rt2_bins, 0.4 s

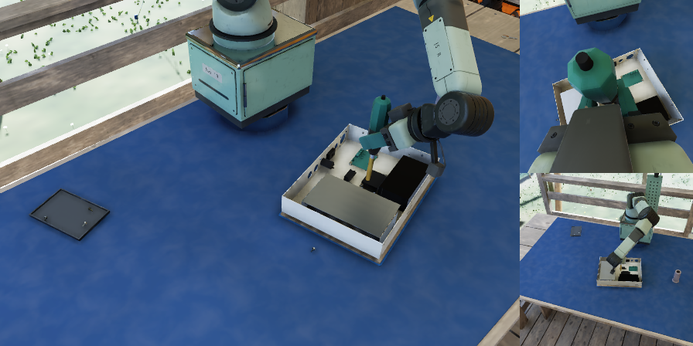R 413 -28 165, -74 0 -67, 0 100 0, 38. Camera 876 -760 830, -55 49 -68, 67 74 0

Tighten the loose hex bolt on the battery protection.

0 120 128 113 128 128 128 178
